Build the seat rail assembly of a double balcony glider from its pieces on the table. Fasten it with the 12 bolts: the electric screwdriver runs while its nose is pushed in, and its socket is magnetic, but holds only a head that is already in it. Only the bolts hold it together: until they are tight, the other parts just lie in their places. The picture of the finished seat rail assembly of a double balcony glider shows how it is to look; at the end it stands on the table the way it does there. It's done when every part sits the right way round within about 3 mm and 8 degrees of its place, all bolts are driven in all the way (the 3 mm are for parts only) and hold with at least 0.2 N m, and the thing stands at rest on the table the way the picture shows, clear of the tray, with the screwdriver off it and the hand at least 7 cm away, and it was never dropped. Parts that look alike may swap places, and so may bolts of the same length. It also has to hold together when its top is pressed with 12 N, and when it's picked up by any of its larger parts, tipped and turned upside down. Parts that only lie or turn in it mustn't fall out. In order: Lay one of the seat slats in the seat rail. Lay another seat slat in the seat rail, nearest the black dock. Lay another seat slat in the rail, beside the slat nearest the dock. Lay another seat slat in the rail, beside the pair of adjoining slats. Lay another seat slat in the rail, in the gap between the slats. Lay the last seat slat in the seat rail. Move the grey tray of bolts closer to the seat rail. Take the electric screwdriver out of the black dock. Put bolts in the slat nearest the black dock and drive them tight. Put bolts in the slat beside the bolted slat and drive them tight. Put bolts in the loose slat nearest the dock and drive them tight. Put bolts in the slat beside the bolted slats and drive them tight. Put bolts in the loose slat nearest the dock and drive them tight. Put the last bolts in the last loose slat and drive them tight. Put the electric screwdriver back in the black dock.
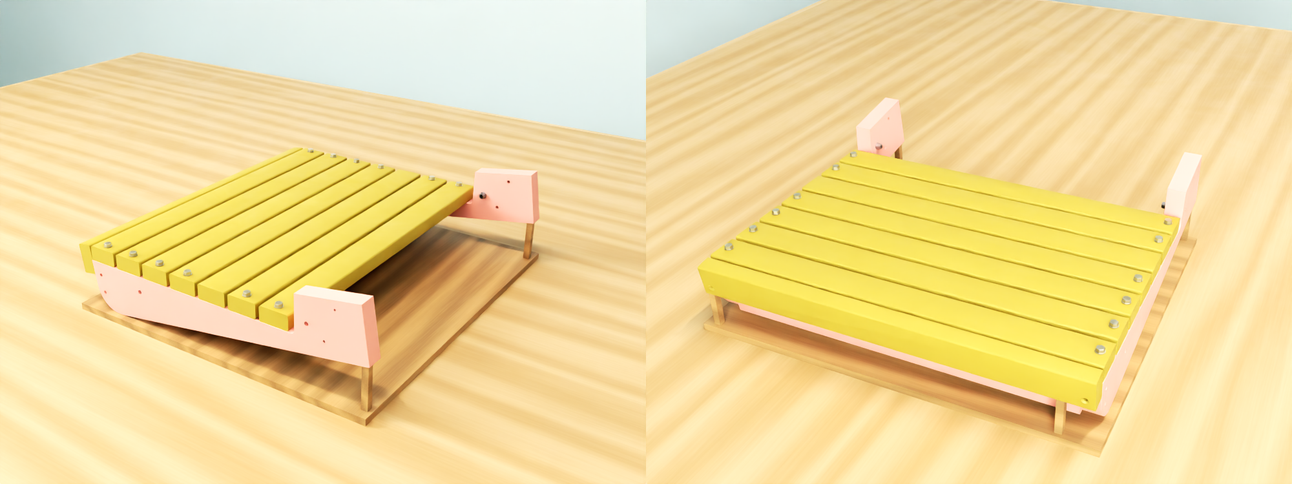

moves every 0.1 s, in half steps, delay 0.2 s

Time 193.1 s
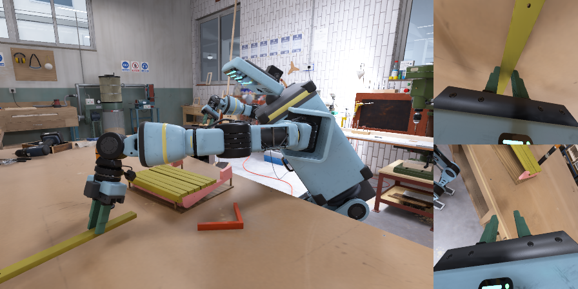C513 R485556618479561424427438471035e570541674 L422586396479594473582502443026e510534413

L531466592504464505500e506472499
Re500502500 L531474592504464505500
L535478595504464505500
L539482593502464504500e493484512
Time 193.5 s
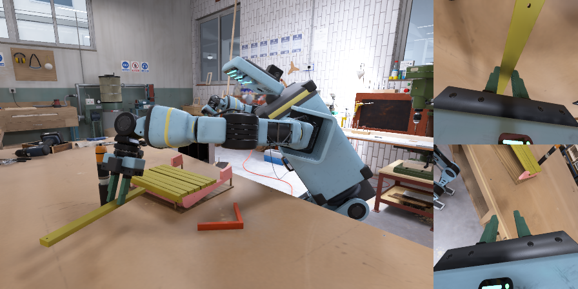C513 R485555618479561424427438471035e570541674 L429577415483594470594507467026e513528411

L538480595501464506500
L539484593501464506500
L537488594501464506500
L537490596501464506500
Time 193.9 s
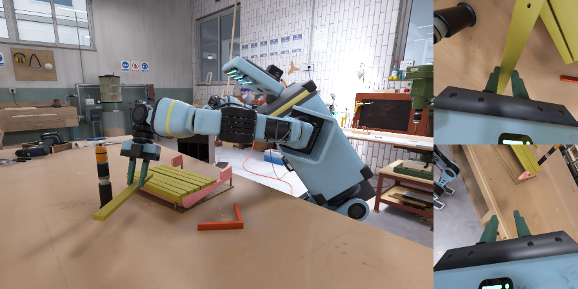C513 R485556618479561424427439471035e570541674 L437574435487593466599511494026e511525414

L538494595501464506500e475484539
L538496592501464506500
L537498596499464504500
L537500599499464504500e471488558
